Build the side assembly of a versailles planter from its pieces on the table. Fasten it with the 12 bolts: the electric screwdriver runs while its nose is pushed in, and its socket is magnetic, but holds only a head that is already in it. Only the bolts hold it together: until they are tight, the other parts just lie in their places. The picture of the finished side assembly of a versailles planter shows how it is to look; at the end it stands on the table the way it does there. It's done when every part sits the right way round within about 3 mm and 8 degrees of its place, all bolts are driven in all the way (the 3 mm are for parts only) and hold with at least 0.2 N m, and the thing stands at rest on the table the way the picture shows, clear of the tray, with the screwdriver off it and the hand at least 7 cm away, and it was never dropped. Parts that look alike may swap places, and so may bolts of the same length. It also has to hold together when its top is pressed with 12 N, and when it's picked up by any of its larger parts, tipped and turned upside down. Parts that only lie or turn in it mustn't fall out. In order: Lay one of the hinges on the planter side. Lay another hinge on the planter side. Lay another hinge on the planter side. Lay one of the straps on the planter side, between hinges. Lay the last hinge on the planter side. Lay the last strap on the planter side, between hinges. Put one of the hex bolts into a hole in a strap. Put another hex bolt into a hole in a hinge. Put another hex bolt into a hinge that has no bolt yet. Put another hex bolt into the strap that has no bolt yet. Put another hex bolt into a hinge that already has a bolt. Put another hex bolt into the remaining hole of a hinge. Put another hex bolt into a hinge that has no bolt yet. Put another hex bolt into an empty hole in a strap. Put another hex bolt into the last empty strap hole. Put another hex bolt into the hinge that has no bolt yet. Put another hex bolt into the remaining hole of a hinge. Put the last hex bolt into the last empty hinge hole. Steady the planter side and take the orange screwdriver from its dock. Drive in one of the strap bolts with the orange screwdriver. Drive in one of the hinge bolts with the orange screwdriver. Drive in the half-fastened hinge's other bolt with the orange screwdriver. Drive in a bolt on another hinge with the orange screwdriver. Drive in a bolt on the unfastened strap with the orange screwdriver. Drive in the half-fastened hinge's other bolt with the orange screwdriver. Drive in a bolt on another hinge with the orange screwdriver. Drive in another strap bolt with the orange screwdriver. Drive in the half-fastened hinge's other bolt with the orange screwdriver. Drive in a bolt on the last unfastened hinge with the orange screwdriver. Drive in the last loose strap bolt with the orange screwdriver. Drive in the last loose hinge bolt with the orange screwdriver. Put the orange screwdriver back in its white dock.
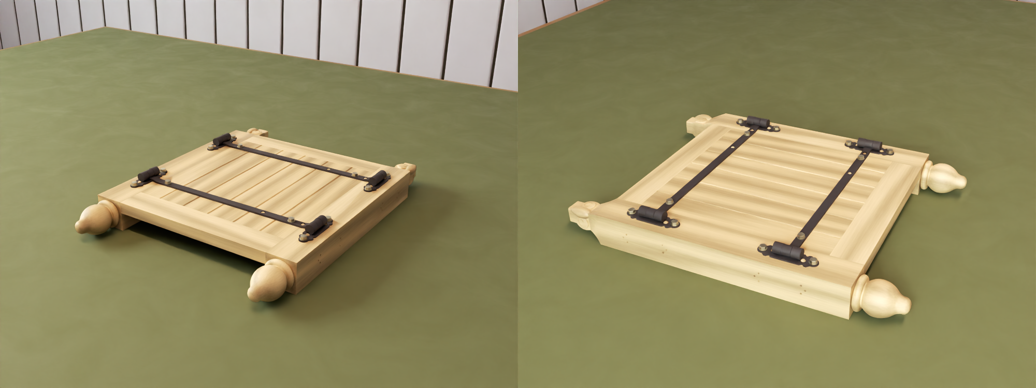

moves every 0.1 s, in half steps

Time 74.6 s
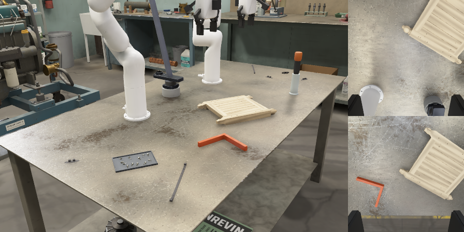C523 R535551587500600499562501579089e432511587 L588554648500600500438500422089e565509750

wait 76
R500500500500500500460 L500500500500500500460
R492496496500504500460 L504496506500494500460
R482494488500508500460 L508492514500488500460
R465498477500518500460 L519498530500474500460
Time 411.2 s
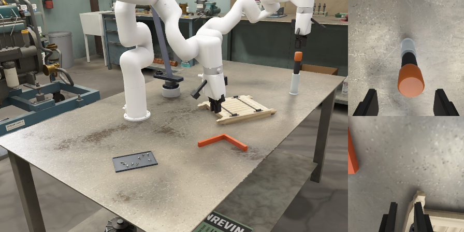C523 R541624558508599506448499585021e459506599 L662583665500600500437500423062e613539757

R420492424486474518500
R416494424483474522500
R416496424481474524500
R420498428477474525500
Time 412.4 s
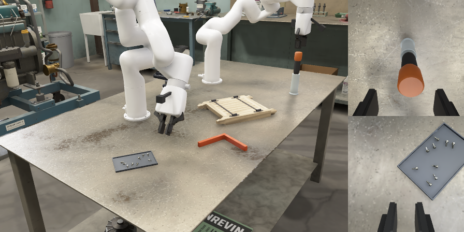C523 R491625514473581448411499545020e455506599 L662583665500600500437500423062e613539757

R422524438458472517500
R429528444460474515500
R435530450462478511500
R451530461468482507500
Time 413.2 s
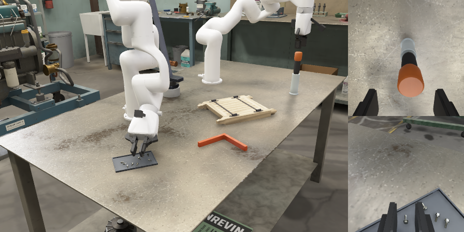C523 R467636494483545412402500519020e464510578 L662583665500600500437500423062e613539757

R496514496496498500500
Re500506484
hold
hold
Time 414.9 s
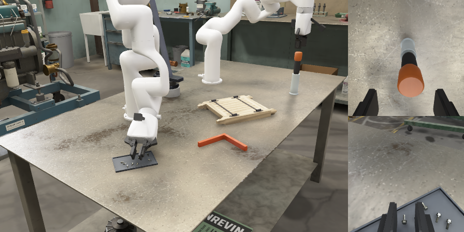C523 R466638494484544412402500518020e465512575 L662583665500600500437500423062e613539757

hold
hold
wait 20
R500500500500498500491
R500504500500496500500e492502494
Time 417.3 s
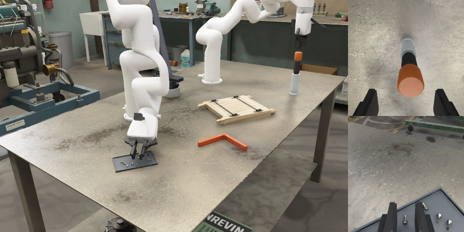C523 R467638494484544411402500517020e465511575 L662583665500600500437500423062e613539757

R498506498500494500500
R500510498500492500500e484504482
R500512498500492500500
R500514500
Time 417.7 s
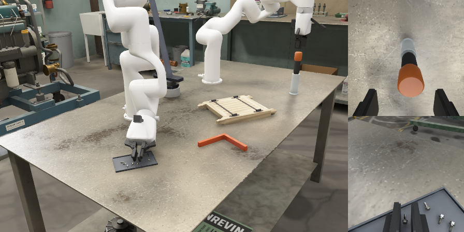C523 R467640493489544411401500512011e462512572 L662583665500600500437500423062e613539757

R502510498e496506484
R500508498
hold
R500504498
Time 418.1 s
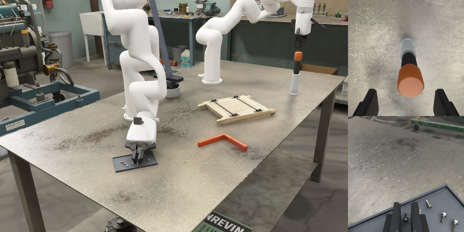C523 R467642493489544411401500512011e462513570 L662583665500600500437500423062e613539757

R500502494
hold
R498504496
R498504496
hold
R498504498500500500494
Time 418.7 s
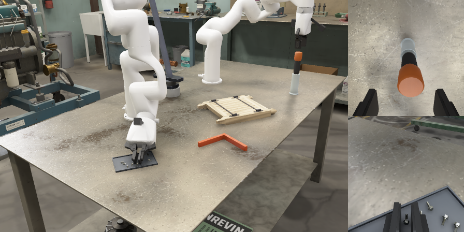C523 R467642493489543411401500512011e462514569 L662583665500600500437500423062e613539757

R498504498500500500494
R498504498500502500494
hold
hold
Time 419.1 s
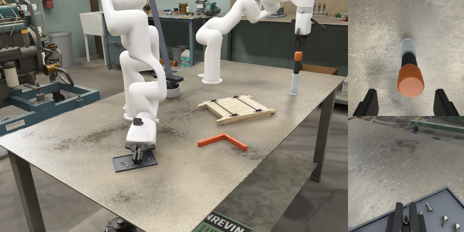C523 R467642492489543410401500512007e462514569 L662583665500600500437500423062e613539757

hold
hold
hold
hold
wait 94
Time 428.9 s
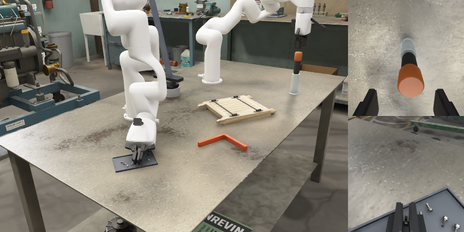C523 R467642492489543410401500513006e462514569 L662583665500600500437500423062e613539757

R502496502
R502482504
R514466516506498500500
R531454531514498498500
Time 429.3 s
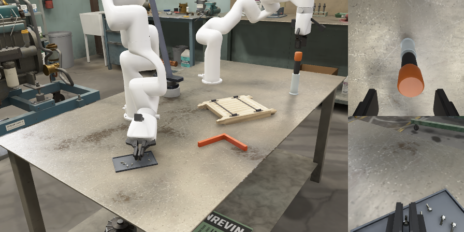C523 R468637494489546412401500512006e461511574 L662583665500600500437500423062e613539757

R547454553522500497500
R558460569528500497500
R568466580532498495500
R570472582532498495500
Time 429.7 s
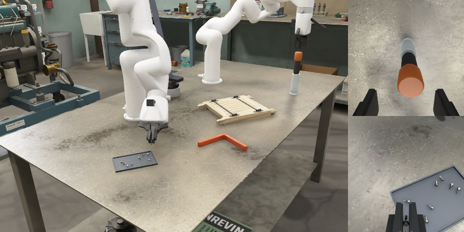C523 R480629509491562422401500512006e457506597 L662583665500600500437500423062e613539756

R570478582532500495500
R572480582532498495500
R572482580532498495500
R572482576530498495500e453512553
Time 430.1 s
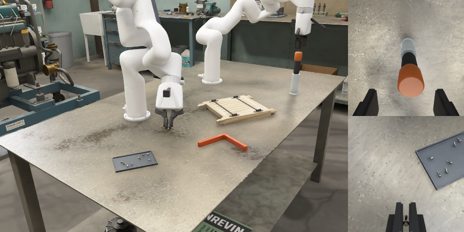C523 R495625526492577437401499511006e453507615 L662583665500600500437500423062e613539757

R572484580530498495500e437510524
R572488586532498495500
R574492588532498495500
R576494584530498495500
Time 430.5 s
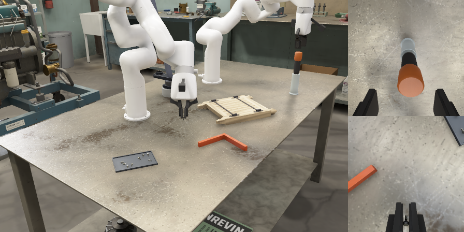C523 R511622544496589455400500510006e442509617 L662583665500600500437500423062e613539757

R578494586530498495500
R572494584528500497500
R570496586528500497500
R572496588528498497500
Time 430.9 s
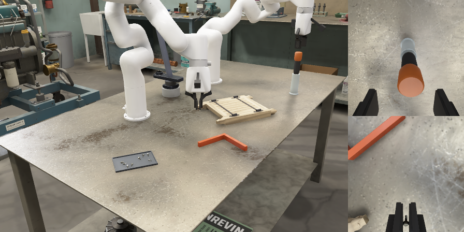C523 R526621562498596473400501509006e442507611 L662583665500600500437500423062e613539757

R568498586526500497500
R570498588524500497500
R568500586524498497500
R572502588524498497500
